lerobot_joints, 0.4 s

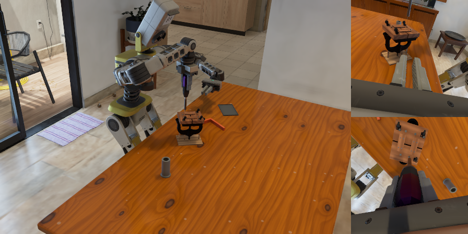R joints 117 40 -85 110 -62 103 9, 356 -132 324, 0 1 -100, 91 -41 0, 33. L joints 9 68 -23 116 -36 58 -87, 337 150 178, 0 -98 -18, -100 1 -2, 12. Torso joints 351. Base. Camera 1055 -1539 993, -42 78 -47, 87 49 3
{"right_j1.pos": 117.3, "right_j2.pos": 39.9, "right_j3.pos": -85.0, "right_j4.pos": 109.9, "right_j5.pos": -62.0, "right_j6.pos": 102.8, "right_j7.pos": 8.7, "right_grip.pos": 30, "left_j1.pos": 8.7, "left_j2.pos": 68.2, "left_j3.pos": -22.8, "left_j4.pos": 116.3, "left_j5.pos": -36.0, "left_j6.pos": 57.5, "left_j7.pos": -86.6, "left_grip.pos": 11, "t1.pos": 351.5, "forward.pos": 0.0, "left.pos": 0.0, "turn_left.pos": 0.0}

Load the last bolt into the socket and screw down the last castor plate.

{"right_j1.pos": 115.0, "right_j2.pos": 46.4, "right_j3.pos": -85.8, "right_j4.pos": 112.9, "right_j5.pos": -64.7, "right_j6.pos": 102.8, "right_j7.pos": 6.3, "right_grip.pos": 20, "left_j1.pos": 8.7, "left_j2.pos": 68.2, "left_j3.pos": -22.8, "left_j4.pos": 116.3, "left_j5.pos": -36.0, "left_j6.pos": 57.6, "left_j7.pos": -86.7, "left_grip.pos": 11, "t1.pos": 351.5, "forward.pos": -0.2, "left.pos": 0.0, "turn_left.pos": 0.0}
